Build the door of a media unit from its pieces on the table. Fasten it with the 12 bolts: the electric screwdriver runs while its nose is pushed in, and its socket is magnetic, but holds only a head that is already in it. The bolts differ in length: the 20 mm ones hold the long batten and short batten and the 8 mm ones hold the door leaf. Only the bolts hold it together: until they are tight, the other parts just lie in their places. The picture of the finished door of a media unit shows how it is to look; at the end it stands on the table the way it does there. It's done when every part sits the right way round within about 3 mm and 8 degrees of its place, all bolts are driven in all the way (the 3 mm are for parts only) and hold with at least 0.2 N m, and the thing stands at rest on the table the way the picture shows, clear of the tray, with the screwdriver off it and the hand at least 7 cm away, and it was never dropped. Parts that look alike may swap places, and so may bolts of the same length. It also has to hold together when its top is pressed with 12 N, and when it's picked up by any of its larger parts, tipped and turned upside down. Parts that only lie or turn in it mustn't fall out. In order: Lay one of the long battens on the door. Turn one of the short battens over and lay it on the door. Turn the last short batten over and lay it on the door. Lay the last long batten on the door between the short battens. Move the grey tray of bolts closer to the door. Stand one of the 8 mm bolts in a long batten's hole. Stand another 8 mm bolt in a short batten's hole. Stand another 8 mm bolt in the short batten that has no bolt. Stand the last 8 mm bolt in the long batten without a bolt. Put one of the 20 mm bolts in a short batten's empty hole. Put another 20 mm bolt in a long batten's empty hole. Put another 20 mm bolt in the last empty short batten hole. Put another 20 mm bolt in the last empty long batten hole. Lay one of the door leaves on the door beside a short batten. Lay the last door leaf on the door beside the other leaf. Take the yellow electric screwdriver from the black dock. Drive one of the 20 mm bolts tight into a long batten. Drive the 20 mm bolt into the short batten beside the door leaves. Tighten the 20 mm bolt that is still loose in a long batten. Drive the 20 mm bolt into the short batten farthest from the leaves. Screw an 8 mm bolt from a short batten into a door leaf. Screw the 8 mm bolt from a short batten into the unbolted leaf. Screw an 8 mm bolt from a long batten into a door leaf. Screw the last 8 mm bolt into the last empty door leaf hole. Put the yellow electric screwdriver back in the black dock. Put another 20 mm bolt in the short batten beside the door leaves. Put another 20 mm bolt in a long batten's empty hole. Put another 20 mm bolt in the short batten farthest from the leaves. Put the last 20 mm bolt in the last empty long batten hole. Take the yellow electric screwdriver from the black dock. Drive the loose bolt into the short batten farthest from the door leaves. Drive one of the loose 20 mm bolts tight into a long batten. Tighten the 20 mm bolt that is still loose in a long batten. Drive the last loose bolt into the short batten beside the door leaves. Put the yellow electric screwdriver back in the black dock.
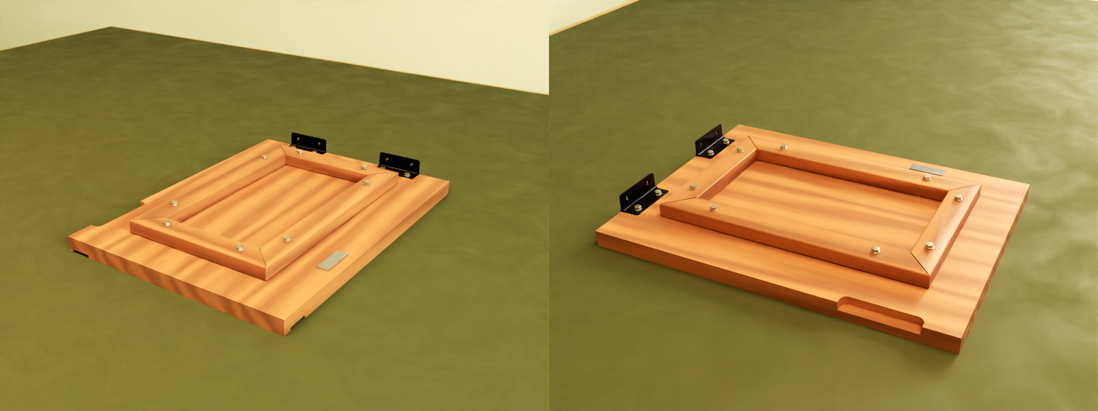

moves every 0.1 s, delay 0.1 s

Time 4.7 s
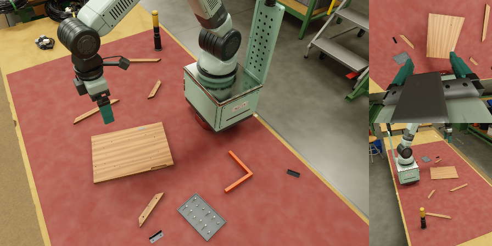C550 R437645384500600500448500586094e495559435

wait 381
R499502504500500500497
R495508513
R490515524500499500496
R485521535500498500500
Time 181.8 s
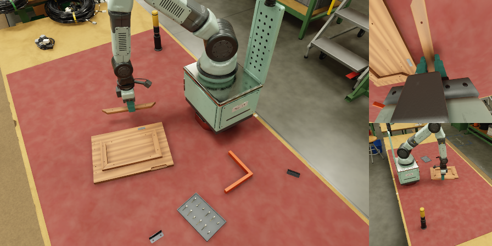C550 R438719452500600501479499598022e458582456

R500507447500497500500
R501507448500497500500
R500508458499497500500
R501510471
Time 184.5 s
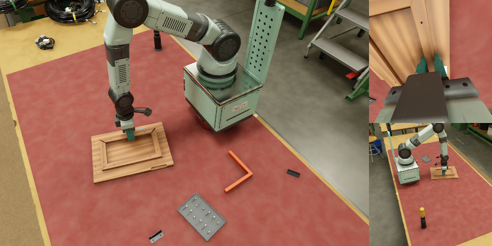C550 R439729426499600501474499596022e457591434

R501503498
R501502498
R501502499
R501503500
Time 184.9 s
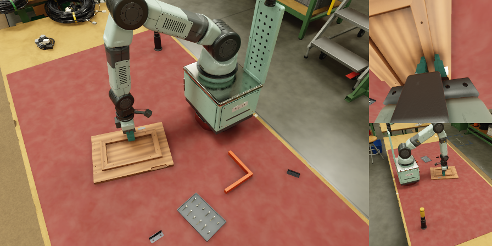C550 R439730426499600501474499596022e457592433

R501503499
hold
R499502499
R499502500
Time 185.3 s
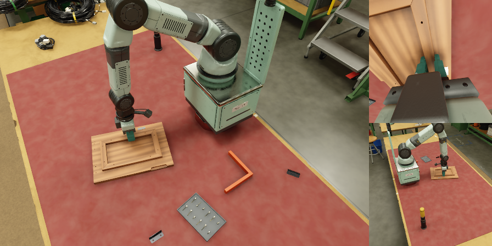C550 R439730426499600501474499596022e457592433

R499503501
R500503501
R501502500
hold
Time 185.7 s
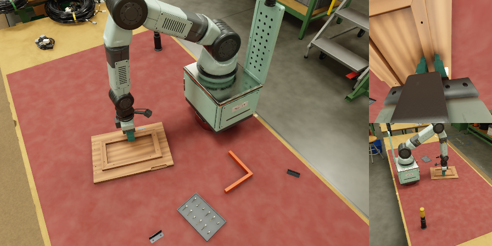C550 R439730426499600501473499596022e456592434

hold
hold
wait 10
R501502500500500499515
R501502500500500499512
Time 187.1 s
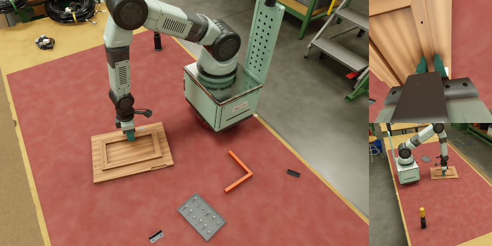C550 R439730426499600501473499596022e457592433

hold
hold
hold
R501495500
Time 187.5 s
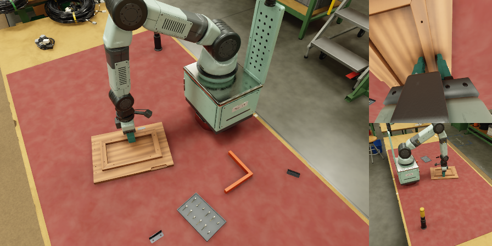C550 R439731426500600501473499596034e456593434

R502487500500500500507
R505481501
R509477502500500500512
R512478503
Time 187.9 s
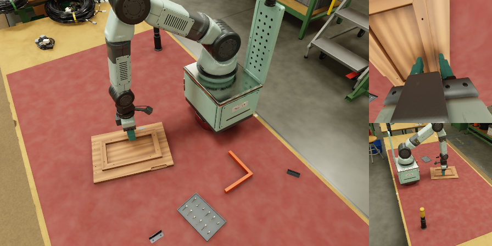C550 R441724426500600501473499596046e460586435

R512481503
R509488502
hold
R501499500
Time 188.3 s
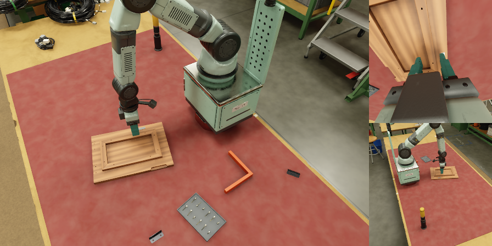C550 R445718427500600501473499596046e464581436

hold
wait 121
R503499496500497500500
R510496489500491500500
R518493478500484500506
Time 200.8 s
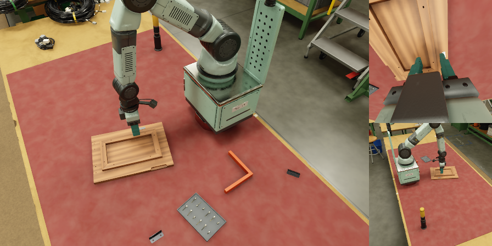C550 R447718425500600501468499595046e465580435

R524492468500478500500
R528492461500473500504
R529493459499472500500
R530493457499471500500
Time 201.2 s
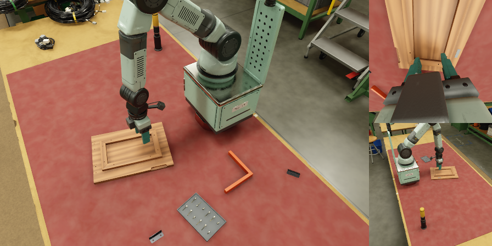C550 R458715410499600500437499578052e474577425

R530494457500471500500
R529494458500472500500
R531495458500471500505
R531497460500471500506
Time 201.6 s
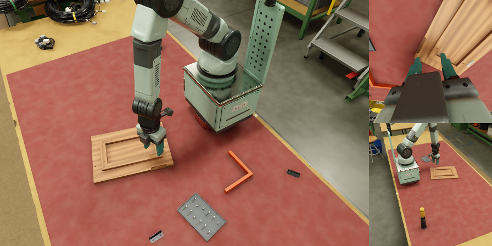C550 R470712393499600500411499545050e483576416

R530500462500471499500
R531502462500471499500
R531503460499472500500
R532504458499472500503
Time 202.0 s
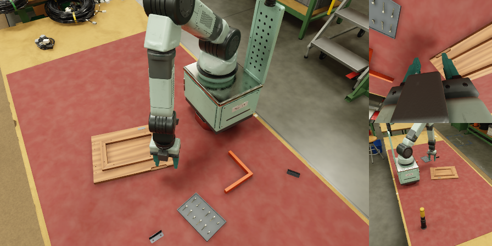C550 R482712379499600500401499510057e488578410

R532504456500471500500
R532505457500471500500
R532507460500472500500
R531508460500472500504
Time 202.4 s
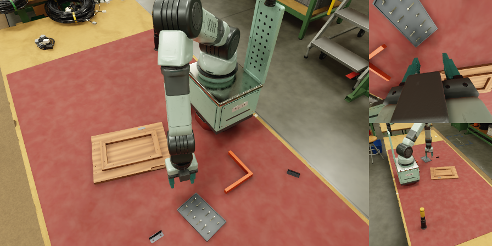C550 R497715359499600500407499464060e494585400

R529507460500473500500
R526507463499476499500
R521506472499482499500
R513505482500488500500
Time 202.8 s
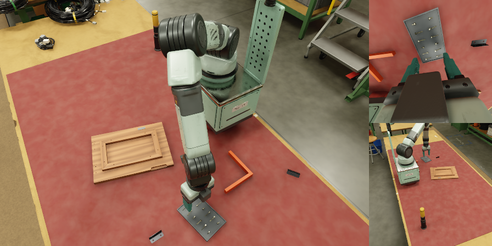C550 R508718344500600500424500435064e497594392

R506502492
hold
R500499500499500500500
hold
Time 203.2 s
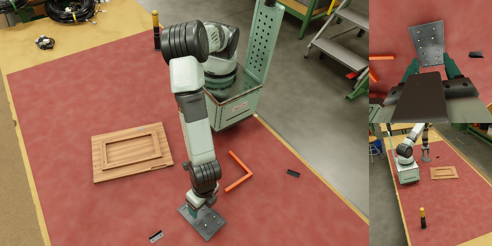C550 R509718342500600500427500431064e497595391

hold
hold
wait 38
R499502500
R498509501
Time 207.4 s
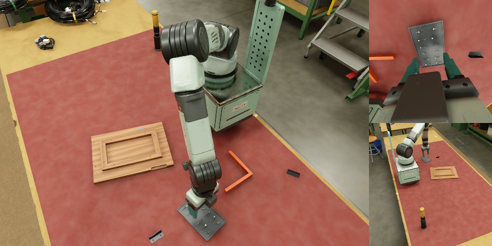C550 R509718342500600499427499431064e497595391

R498517502500500500504
R499521502
R500522502500501500500
R499518502500501500497
